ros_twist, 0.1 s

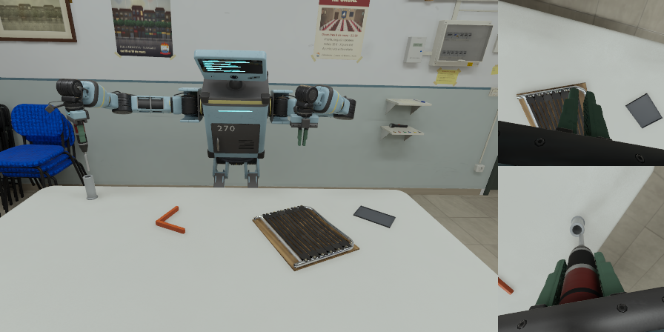R 444 -649 282, -1 0 -100, -72 -69 0, 37. L 438 297 275, 0 0 -100, 0 100 0, 9. Base. Camera 1627 44 654, -92 2 -38, 1 100 2

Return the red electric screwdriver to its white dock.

right_twist: {linear: {x: 0.012, y: -0.004, z: -0.014}, angular: {x: 0.00, y: 0.00, z: 0.00}}
right_gripper: {position: 0.027}
left_twist: {linear: {x: 0.000, y: 0.000, z: 0.000}, angular: {x: 0.00, y: 0.00, z: 0.00}}
left_gripper: {position: 0.010}
cmd_vel: {linear: {x: 0.000, y: 0.000}, angular: {z: 0.00}}
